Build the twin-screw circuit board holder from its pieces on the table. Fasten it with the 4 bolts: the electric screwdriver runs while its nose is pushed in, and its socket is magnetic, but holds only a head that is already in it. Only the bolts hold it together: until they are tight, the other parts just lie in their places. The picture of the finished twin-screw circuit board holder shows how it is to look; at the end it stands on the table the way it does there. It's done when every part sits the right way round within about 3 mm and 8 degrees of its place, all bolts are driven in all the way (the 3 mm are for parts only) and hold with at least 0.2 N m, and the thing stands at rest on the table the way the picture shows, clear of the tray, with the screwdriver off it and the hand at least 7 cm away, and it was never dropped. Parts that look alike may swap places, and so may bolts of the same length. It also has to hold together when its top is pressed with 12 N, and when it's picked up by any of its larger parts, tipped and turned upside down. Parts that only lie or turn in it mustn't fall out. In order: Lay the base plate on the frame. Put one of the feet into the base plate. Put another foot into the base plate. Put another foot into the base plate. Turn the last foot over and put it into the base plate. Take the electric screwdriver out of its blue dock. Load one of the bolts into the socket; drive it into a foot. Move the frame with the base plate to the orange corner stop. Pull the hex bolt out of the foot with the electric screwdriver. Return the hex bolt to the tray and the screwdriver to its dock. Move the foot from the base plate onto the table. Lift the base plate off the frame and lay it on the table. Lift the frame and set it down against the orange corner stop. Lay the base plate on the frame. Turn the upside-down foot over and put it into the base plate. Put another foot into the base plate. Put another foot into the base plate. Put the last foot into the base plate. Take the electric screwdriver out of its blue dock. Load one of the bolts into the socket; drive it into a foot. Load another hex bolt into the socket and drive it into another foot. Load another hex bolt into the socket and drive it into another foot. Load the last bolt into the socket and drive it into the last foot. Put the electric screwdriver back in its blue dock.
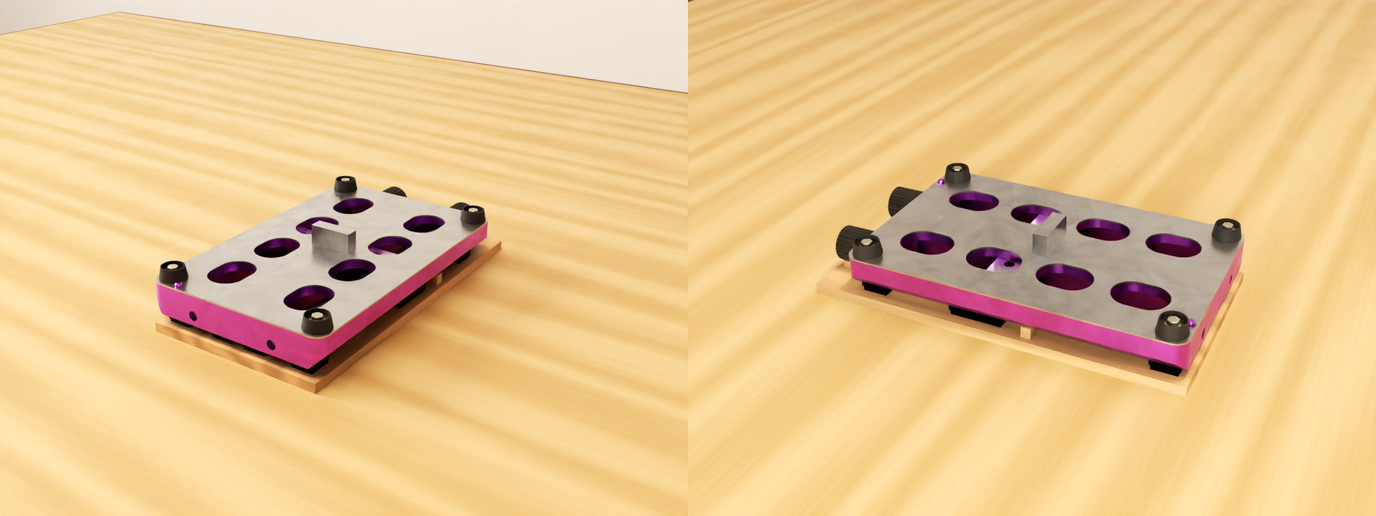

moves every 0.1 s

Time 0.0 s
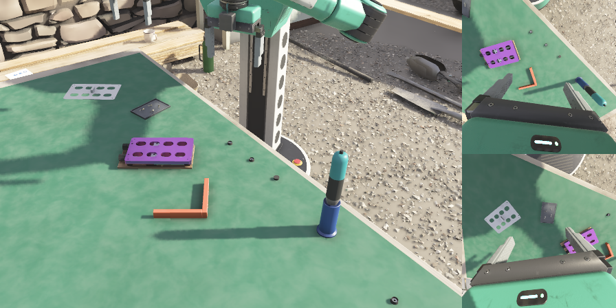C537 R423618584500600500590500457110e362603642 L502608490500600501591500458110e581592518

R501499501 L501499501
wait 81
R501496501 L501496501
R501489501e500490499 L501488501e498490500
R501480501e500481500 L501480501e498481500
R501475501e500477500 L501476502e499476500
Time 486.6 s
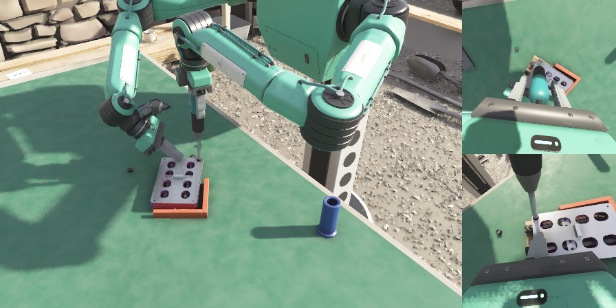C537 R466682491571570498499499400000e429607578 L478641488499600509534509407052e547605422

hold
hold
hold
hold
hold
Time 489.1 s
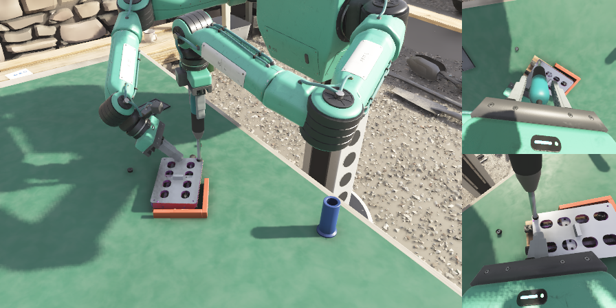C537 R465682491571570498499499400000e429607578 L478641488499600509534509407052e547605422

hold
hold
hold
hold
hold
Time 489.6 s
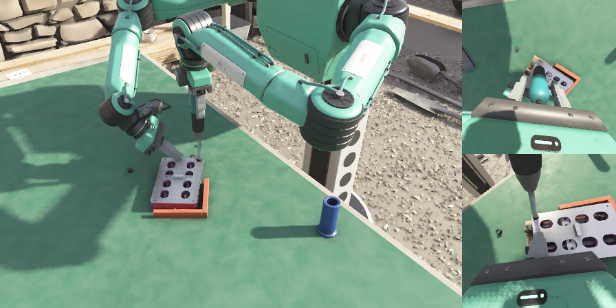C537 R465682491571570498499499400000e429607578 L478641488499600509534509407052e547605422

hold
hold
hold
hold
hold
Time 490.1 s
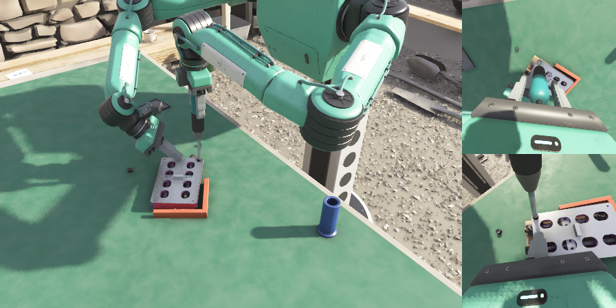C537 R465682491571570498499499400000e429607578 L478641488499600509534509407052e547605422

hold
hold
hold
hold
hold
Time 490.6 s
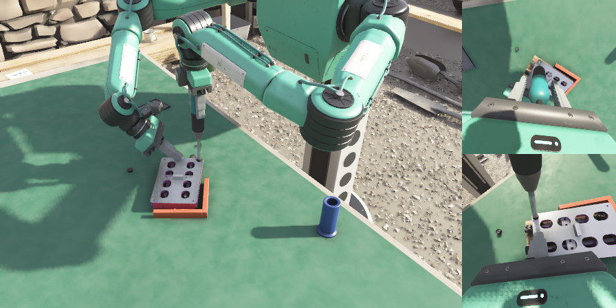C537 R465682491571570498499499400000e429607578 L478641488499600509534509407052e547605422

hold
L501499500500501500503
L501499500500504500500
L501500500501508500500
L501501501501512500495
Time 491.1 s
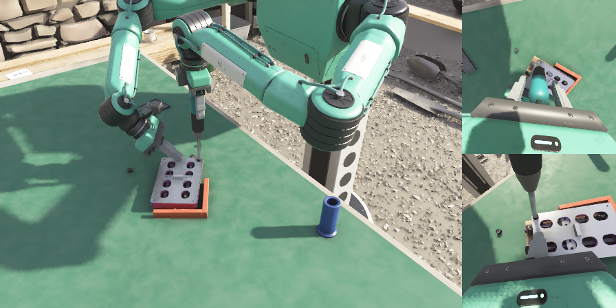C537 R465682491571570498498499400000e429607578 L479641488499599510529510405055e547605422

L501501501500514500500
L500501501500512500500
L500500501500508500500
L501500500
hold
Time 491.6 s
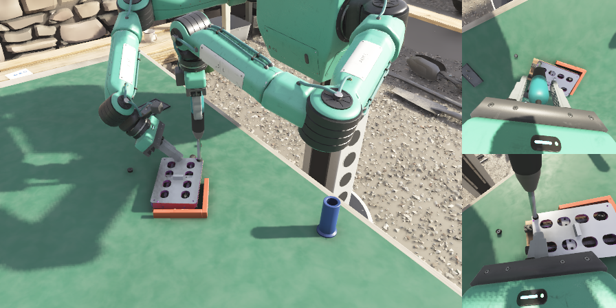C537 R465682491571570498499499400000e429607578 L479642488501599511512510401050e547606422

hold
hold
hold
hold
hold
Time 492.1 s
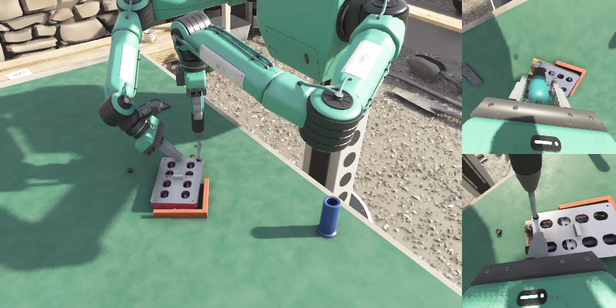C537 R465682491571571498499499400000e429607578 L479642488501599511512510401050e547606422

hold
hold
hold
hold
hold
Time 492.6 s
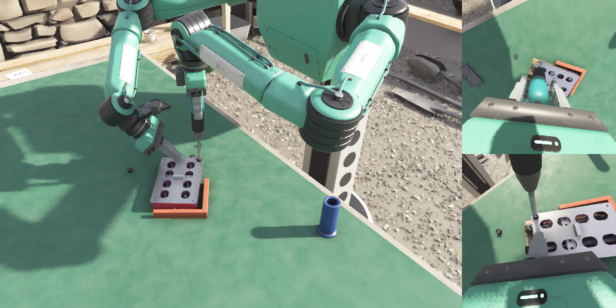C537 R465682491571570498498499400000e429607578 L479642488501599511512510401050e547606422

hold
hold
hold
hold
hold
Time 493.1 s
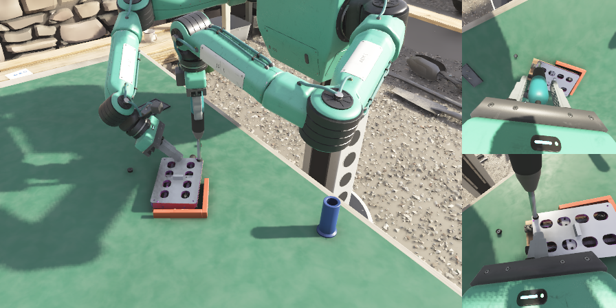C537 R465682491571571498499499400000e429607578 L479642488501599511512510401050e547606422

hold
hold
hold
hold
hold
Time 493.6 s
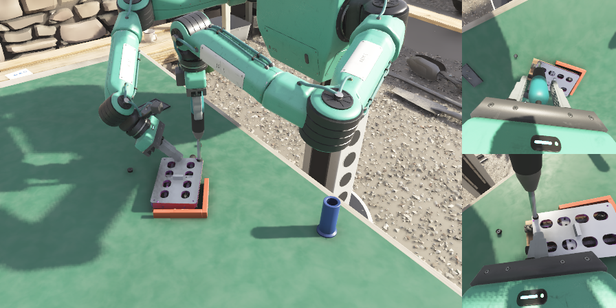C537 R465682491571570498498499400000e429607578 L479642488501599511512510401050e547606422

hold
hold
hold
hold
hold
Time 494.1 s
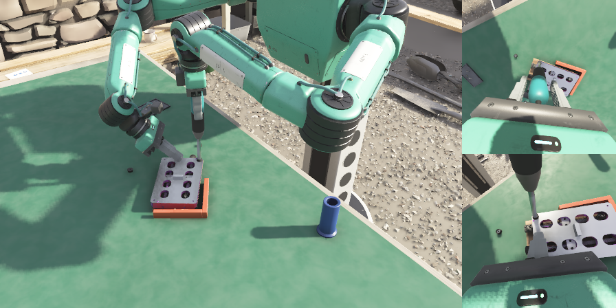C537 R465682491571571498499499400000e429607578 L479642488501599511512510401050e547606422

hold
hold
hold
hold
hold
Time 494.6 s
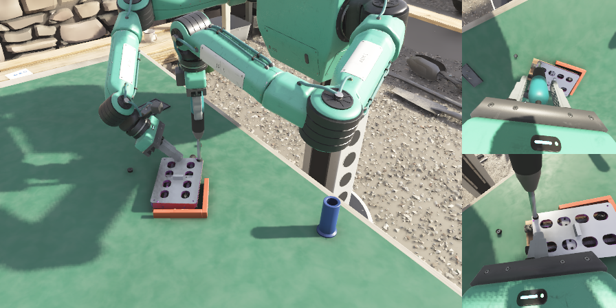C537 R465682491571571498499499400000e429607578 L479642488501599511512510401050e547606422

hold
hold
hold
hold
hold
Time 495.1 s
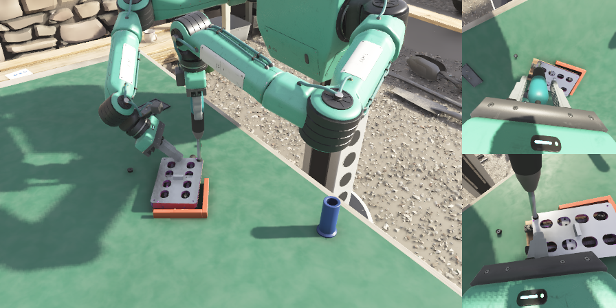C537 R465682491571570498498499400000e429607578 L479642488501599511512510401050e547606422

hold
hold
hold
hold
hold
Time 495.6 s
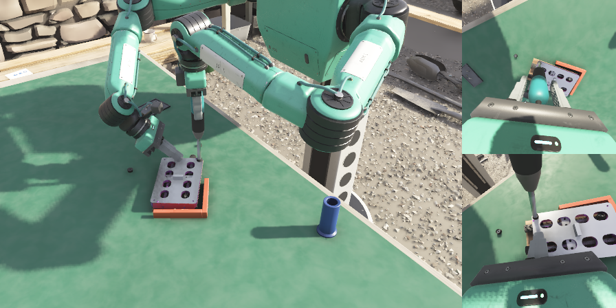C537 R465682491571571498498499400000e429607578 L479642488501599511512510401050e547606422

hold
hold
hold
hold
hold
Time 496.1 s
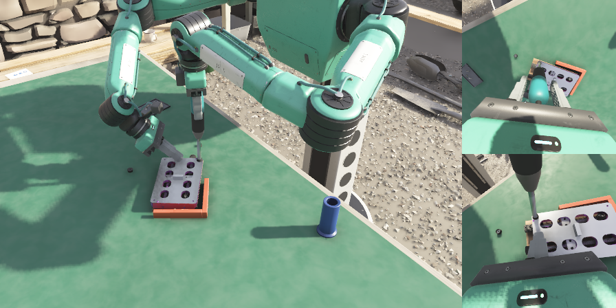C537 R465682491571571498498499400000e429607578 L479642488501599511512510401050e547606422

hold
hold
hold
hold
hold
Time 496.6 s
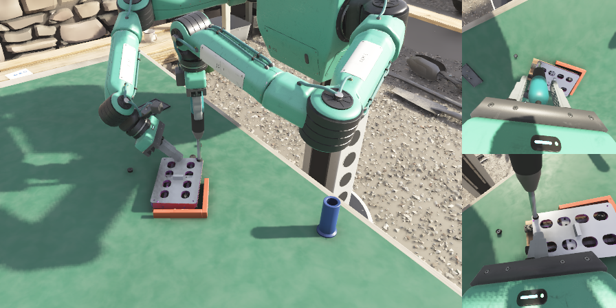C537 R465682491571570498498499400000e429607578 L479642488501599511512510401050e547606422

hold
hold
hold
hold
hold
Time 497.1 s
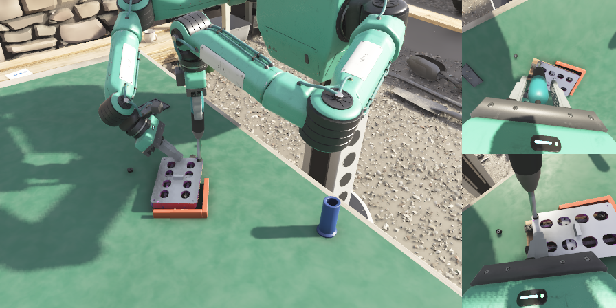C537 R465682491571570498499499400000e429607578 L479642488501599511512510401050e547606422

hold
hold
hold
hold
hold
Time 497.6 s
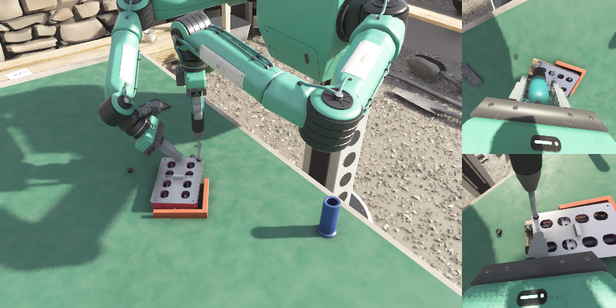C537 R465682491571570498499499400000e429607578 L479642488501599511512510401050e547606422

hold
hold
hold
hold
hold
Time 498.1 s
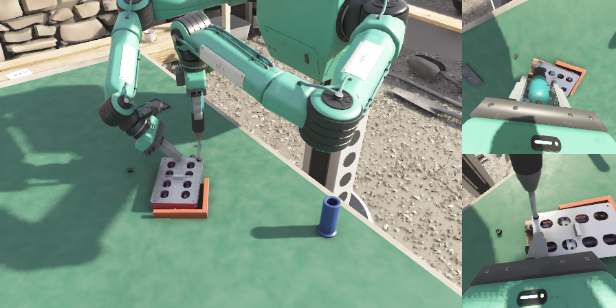C537 R465682491571570498498499400000e429607578 L479642488501599511512510401050e547606422

hold
hold
hold
hold
hold
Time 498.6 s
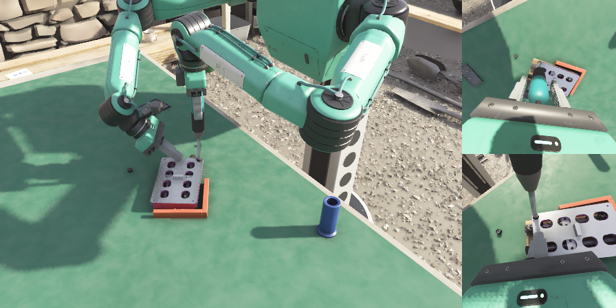C537 R465682491571570498499499400000e429607578 L479642488501599511512510401050e547606422

hold
hold
hold
hold
L500499501500501500460
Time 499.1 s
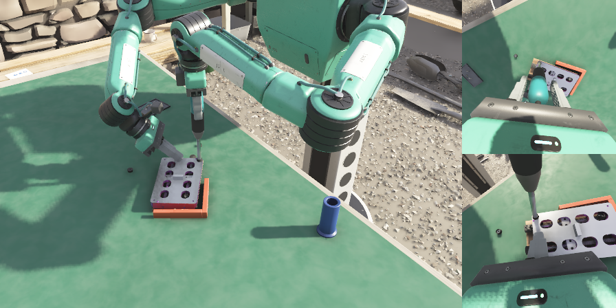C537 R465682491571570498499499400000e429607578 L479642488501599511512510401050e547606422

L500500501500501500460
L500500501500500500460
L501500501501500500490
L501499501501500501490
L500499501501500501490
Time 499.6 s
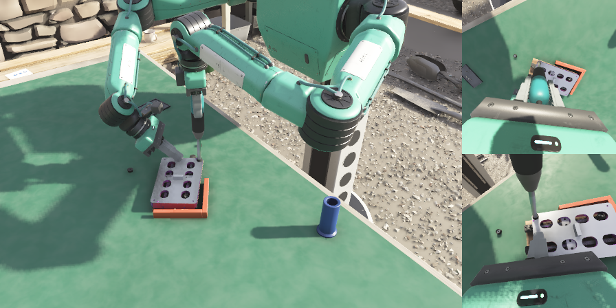C537 R465682491571570498498499400000e429607578 L479642488501600510511509401033e547606422

hold
L500498501
hold
hold
L500498501502500500500
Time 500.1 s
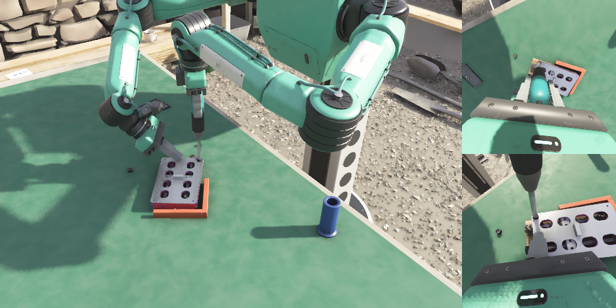C537 R465682491571570498498499400000e429607578 L479642488501600510511509401033e546606422

hold
hold
L501499501502500501500
hold
hold
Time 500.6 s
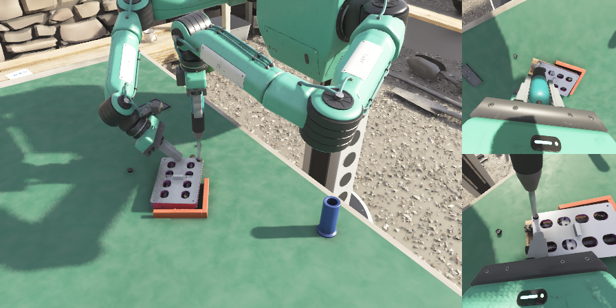C537 R465682491571571498499499400000e429607578 L479642488501599510511510401034e547606422

hold
hold
hold
hold
hold
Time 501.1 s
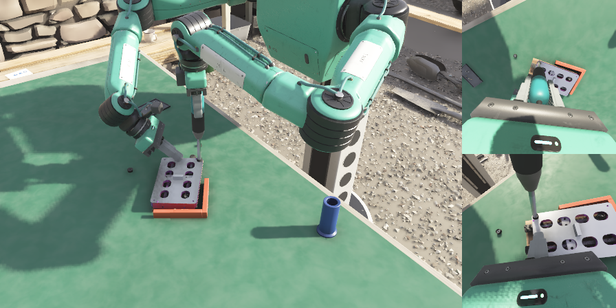C537 R465682491571571498498499400000e429607578 L479642488501600510511510401034e547606422

L500498500
L500498500
L500498499
hold
L500499499
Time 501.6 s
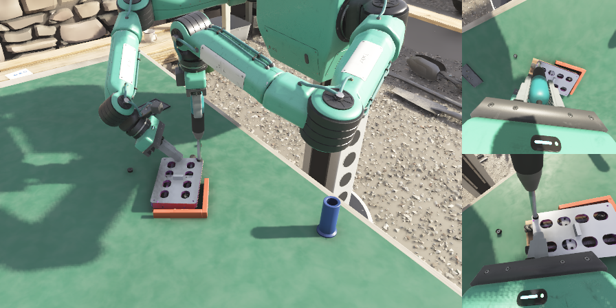C537 R465682491571571498498499400000e429607578 L479642487501599511511511401033e547606422

hold
hold
hold
hold
L501499499
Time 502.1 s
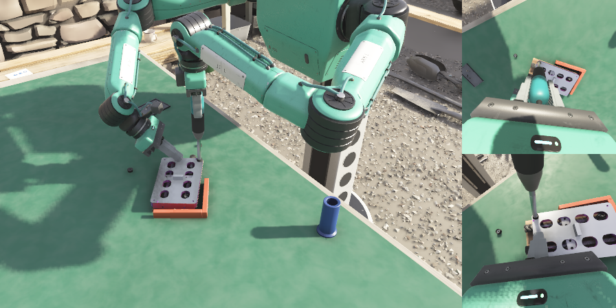C537 R465682491571571498498499400000e429607578 L479642487501599511511511401033e547606422

L500499498
L501500498
L501500497
hold
hold
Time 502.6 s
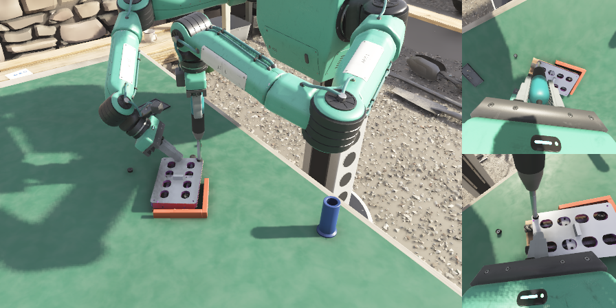C537 R465682491571571498498499400000e429607578 L479641487501599512511512401033e548606422

hold
hold
hold
L501500497
L501500496
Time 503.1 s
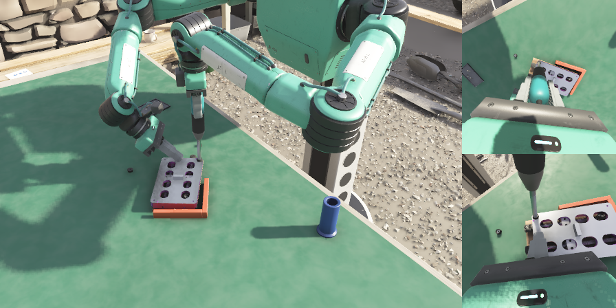C537 R465682491571570498498499400000e429607578 L479641487501599512511512401033e548606422

L501500495
L501500494
hold
hold
hold
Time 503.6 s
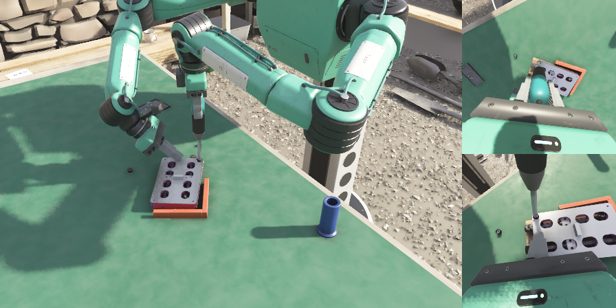C537 R465682491571570498498498400000e429607578 L479641486500599513511513401033e549606421

L500500496498500500500
L500499496
hold
R502508503 L501501495
R502510503 L501500496
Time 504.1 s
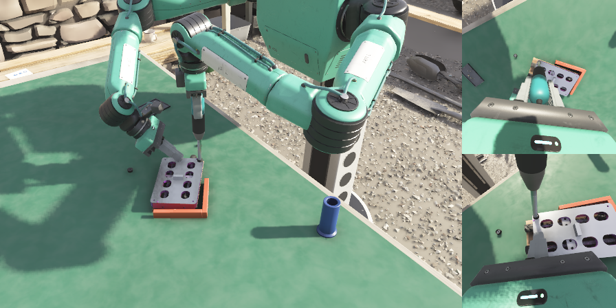C537 R465682491571570498498498400000e429607578 L479641486501599513511513401033e549606421

R502511503
R502513502
R502515502
R502517503
R502518503
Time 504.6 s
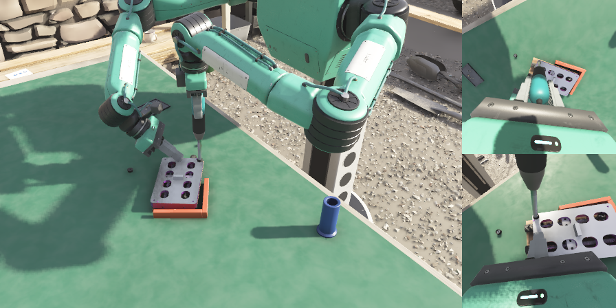C537 R465682491572570498499498400000e429608578 L479641486500599512511512401033e549606421

L500500495
hold
hold
L500501495
L500500496
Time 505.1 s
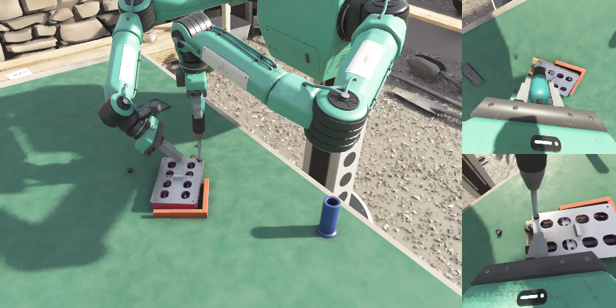C537 R465682491572569498499498400000e429609578 L479641486500599512511512401033e549606421

hold
L500501496
hold
L501500495
L500500494
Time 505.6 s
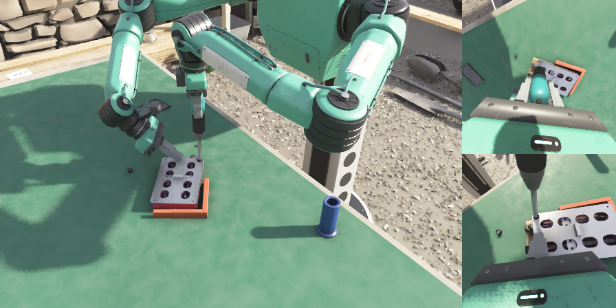C537 R465682491572569498499498400000e429609578 L479641486500599512511512401033e549606421

L500500493
hold
L501501493499499500500
L501500493
hold
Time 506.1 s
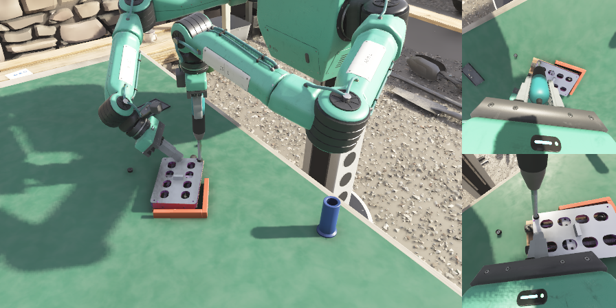C537 R465682491572569498499498400000e429609578 L479641486500599513511513402033e550607421

hold
hold
hold
L501500493
L501500492
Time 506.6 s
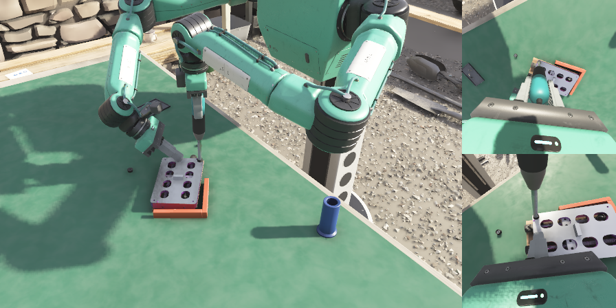C537 R465682491572569498499498400000e429609578 L479641486500599513511513402033e550607421

L500500491499500499500
L500500490
hold
hold
hold
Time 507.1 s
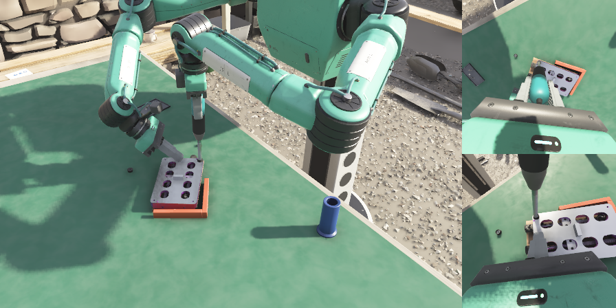C537 R466682491572569498498498400000e429609578 L479641485501599514511514402033e550607421

hold
L501500492499500500500
R501519503 L501499491
hold
L500499490
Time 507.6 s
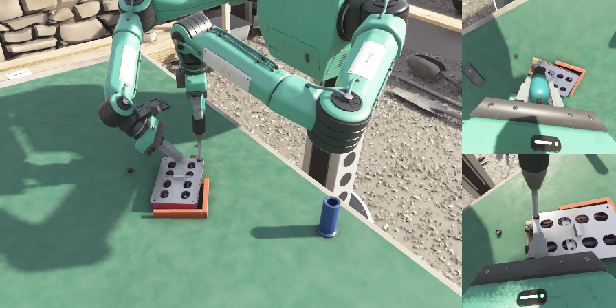C537 R466682491572569498499498400000e429609578 L479641485501599514511514402033e550607421

L501499489
L501498488499499500500
hold
hold
hold
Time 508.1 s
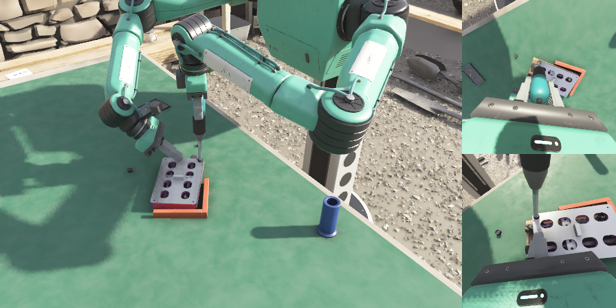C537 R466682491572569497498498400000e429609577 L479641485501599515511515402033e551607420

hold
hold
hold
L500499489
L500499488
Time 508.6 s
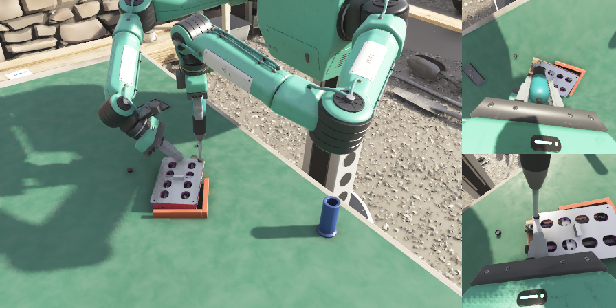C537 R466682491573569497498498400000e429609577 L479641485501599515511515402033e551607420

L500499488499500500500
L500499488
L500500488
L500499488
L500499489
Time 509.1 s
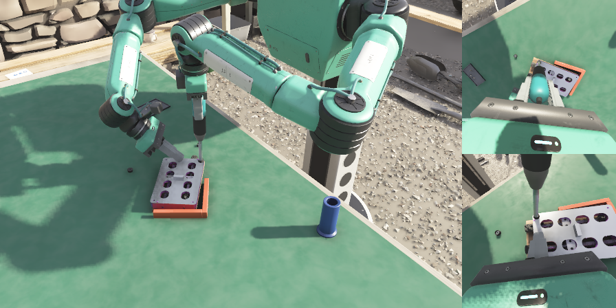C537 R466682490573569497498497400000e429609577 L480641484501599516511516402033e551607420

L500500489
L500500488
L500499487499499500500
L500499487499499500500
L500499486
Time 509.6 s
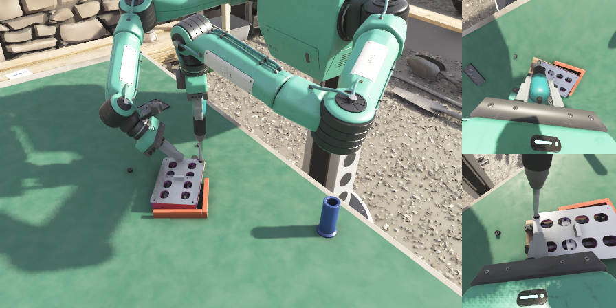C537 R466682491573569497498497400000e429609577 L480641484501599516511516402033e552607420

hold
hold
hold
hold
hold
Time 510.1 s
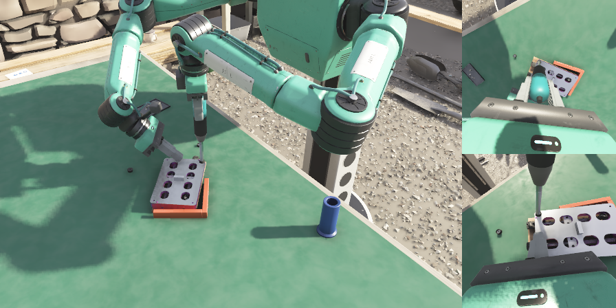C537 R465682491572569497498498400000e429609578 L480641483501599516511516402033e552607420

L499499488
L499499487
L499499487500500501500
L500500486
L500499487
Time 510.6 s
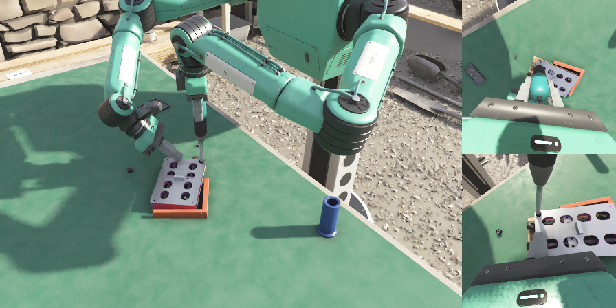C537 R465682491572569498499498400000e429609578 L480641483500599517511517402032e553607420

hold
L499500488
L500499488
L500499488
hold
